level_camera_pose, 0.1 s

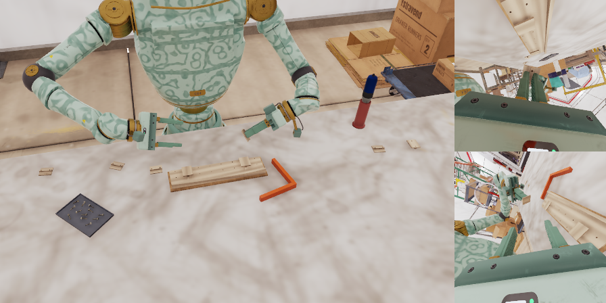R -149 791 914, 93 29 23, -6 73 -68, 58. L 72 823 955, -85 48 -20, -7 -48 -88, 7. Base. Camera 1711, 0 69 73, 100 0 0
R463698478593529523494573432058 L518706489415548480493452412007 B500500500

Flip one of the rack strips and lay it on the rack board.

R468696480597509523505583445058 L507701488407529478504449414000
